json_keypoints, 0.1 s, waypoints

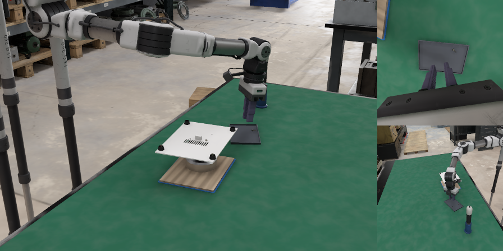R 763 296 67, -7 -7 -99, -69 72 0, 20. Base. Camera 1266 -1066 670, -43 81 -40, 89 46 -1
{"arm": {"points": [771.8, 304.4, 186.6, 777.1, 281.3, 67.3, 749.5, 310.4, 67.2]}, "base": [0.0, 0.0, 0.000]}

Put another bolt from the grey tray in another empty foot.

{"arm": {"points": [762.6, 318.7, 155.2, 781.0, 305.6, 35.3, 744.8, 330.8, 35.2]}, "base": [-0.2, -0.1, 0.000]}
